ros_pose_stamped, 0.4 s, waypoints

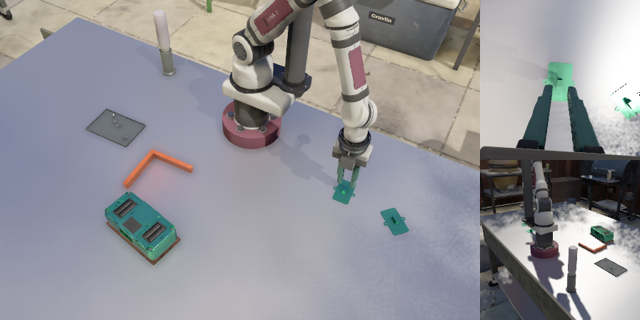R 80 320 49, -7 5 -100, -6 100 5, 22. Camera 783 442 936, -54 -34 -77, -52 86 -1
pose: {position: {x: 0.0797, y: 0.3199, z: 0.0494}, orientation: {x: 0.033, y: -0.999, z: -0.025, w: 0.034}}
gripper: {position: 0.0215}

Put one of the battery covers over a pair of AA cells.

pose: {position: {x: 0.0798, y: 0.3202, z: 0.0177}, orientation: {x: 0.033, y: -0.999, z: -0.025, w: 0.034}}
